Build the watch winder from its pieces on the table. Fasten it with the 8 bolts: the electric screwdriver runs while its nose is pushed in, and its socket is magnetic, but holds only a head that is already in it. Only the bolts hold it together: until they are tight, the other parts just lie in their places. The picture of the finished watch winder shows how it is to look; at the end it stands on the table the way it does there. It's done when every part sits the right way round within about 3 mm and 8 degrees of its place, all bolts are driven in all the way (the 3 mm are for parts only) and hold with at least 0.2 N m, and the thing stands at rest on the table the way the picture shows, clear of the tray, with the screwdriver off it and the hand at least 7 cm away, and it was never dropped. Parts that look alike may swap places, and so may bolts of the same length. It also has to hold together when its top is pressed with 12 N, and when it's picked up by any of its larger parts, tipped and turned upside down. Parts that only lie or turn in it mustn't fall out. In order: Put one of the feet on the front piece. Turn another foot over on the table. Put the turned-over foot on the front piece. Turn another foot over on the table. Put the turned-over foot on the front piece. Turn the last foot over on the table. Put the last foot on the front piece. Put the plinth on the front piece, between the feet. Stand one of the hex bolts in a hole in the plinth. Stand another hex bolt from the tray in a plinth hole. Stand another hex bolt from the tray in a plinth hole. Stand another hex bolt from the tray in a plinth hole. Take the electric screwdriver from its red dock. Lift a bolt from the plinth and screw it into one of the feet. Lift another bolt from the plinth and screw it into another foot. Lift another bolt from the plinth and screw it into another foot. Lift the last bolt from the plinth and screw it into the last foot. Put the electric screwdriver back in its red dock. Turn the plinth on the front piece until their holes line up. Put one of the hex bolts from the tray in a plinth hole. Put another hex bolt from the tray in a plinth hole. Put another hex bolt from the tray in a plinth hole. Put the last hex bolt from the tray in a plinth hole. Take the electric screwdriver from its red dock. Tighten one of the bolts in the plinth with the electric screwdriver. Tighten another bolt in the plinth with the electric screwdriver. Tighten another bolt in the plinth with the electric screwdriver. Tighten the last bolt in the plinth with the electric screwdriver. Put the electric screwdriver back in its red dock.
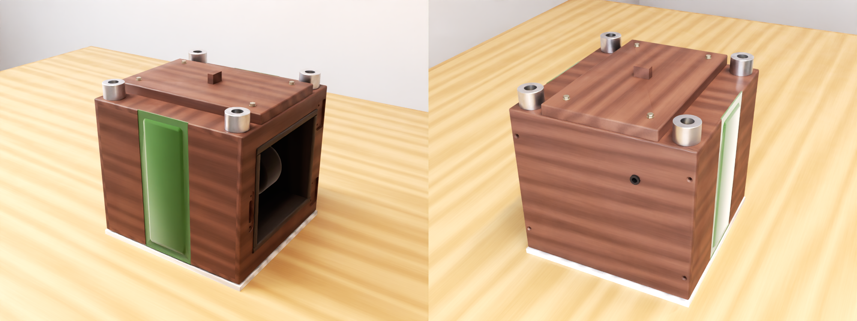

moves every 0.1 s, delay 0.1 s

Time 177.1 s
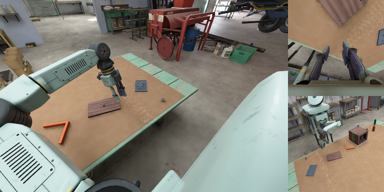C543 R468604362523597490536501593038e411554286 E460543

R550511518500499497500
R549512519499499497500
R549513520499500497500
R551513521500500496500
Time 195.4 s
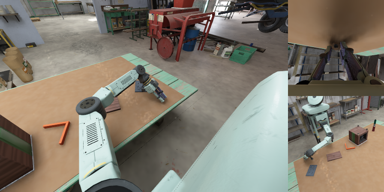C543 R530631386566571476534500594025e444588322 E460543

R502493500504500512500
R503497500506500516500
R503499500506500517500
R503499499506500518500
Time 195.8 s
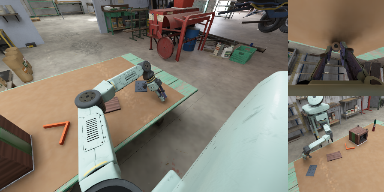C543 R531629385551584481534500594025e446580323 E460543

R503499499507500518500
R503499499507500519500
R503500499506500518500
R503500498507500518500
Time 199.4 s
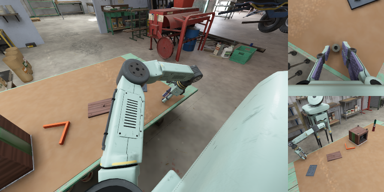C543 R535629384459590515535500594036e484551329 E460543

R497498501494500484500
R497499501494500484500
R497499501494500484500
R498499501495500485500
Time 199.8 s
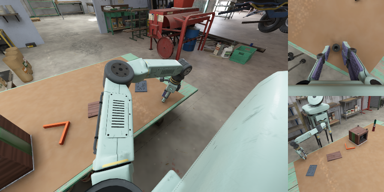C543 R534628384478597508535500594036e474552328 E460543

R498499501495500487500
R498500500497500491500
R499500500498500495500
R500500499498500497500
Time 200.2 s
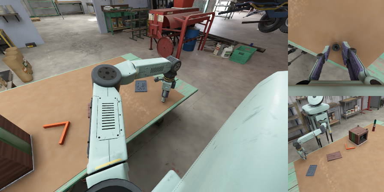C543 R533628385498600501534499594036e464556327 E460543

R500500500499500498500
hold
hold
hold
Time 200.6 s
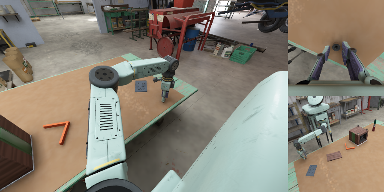C543 R533628385500600500535500594036e464556327 E460543

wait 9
R500501500
R500504500
R500507500
R500508500
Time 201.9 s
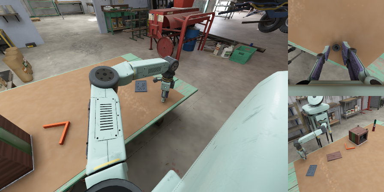C543 R533629385500600500535500594036e464557327 E460543

R500506500
R501504500
hold
hold
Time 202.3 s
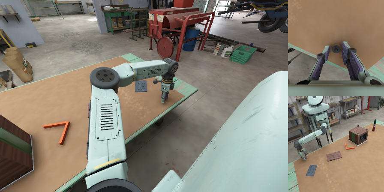C543 R533631385500600500535500594036e464558327 E460543

R499500500500500500464
hold
R500500500
hold
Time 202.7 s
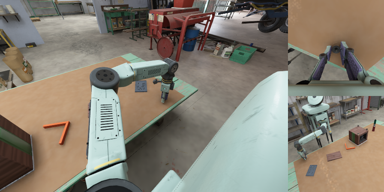C543 R533631385500600500535500594025e464558327 E460543

hold
hold
hold
hold
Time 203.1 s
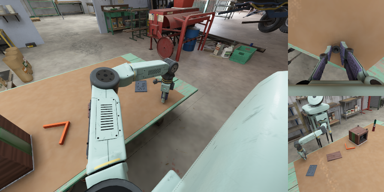C543 R533631385500600500535500594024e464558327 E460543

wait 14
E511500
E535500
E567500
E599500
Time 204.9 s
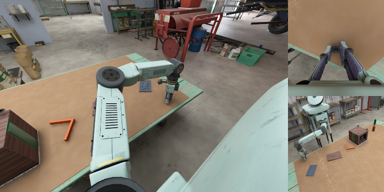C543 R551631380500600500545500589024e475558331 E467543

E627500
E644500
E651500
E646500
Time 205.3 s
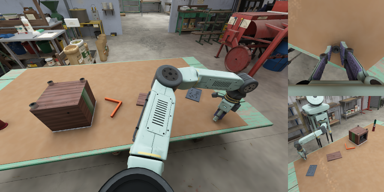C543 R616631336500600500582500557024e527558329 E495543

E629501
E604501
E570500
hold
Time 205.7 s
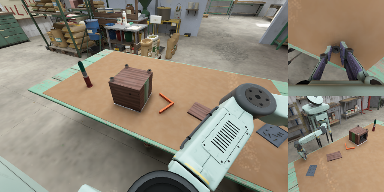C543 R654631260500600500600500507024e574558300 E526543

hold
hold
hold
hold
hold
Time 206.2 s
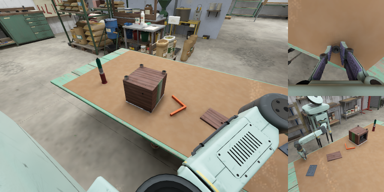C543 R657631246500600500600500498024e580558293 E531543

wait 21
R500497500
R499492501
R495488504
R489485508
R478483516
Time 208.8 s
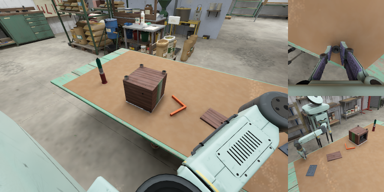C543 R656628247500600500600500497024e579556294 E531543

R467480524
R461480530
R458483532e461497536
R457484534e458503536
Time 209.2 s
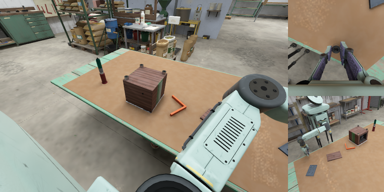C543 R643620256501600500600499498024e567549305 E531543

R458484534
R458484533e456498527
R457486531e456509527
R458488530
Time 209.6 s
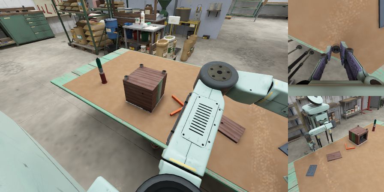C543 R625613270501600500600499498024e548549319 E531543

R458487531
R458484532e451498515
R460485532
R459486533
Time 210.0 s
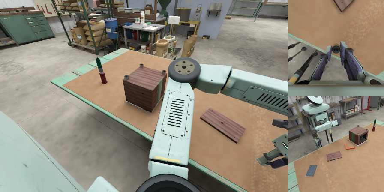C543 R607607283501600500600499498024e528550327 E531543

R456486533
R457486533
R458487534
R457487534e447499494
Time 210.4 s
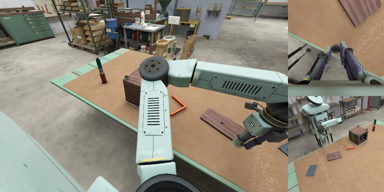C543 R589601297501600500600499498024e505550330 E531543

R456487533
R457487532
R456487534
R456486534
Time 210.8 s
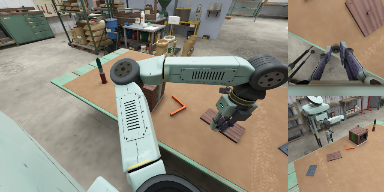C543 R571595311501600500600499498024e483550326 E531543

R457485533e459495480
R458485531e463491478
R458485531
R458486532e470497479
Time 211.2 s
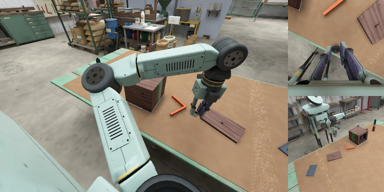C543 R552589325500600500600500498024e465550318 E531543

R459488532
R458488532e476489476
R457488532e479487477
R458487532
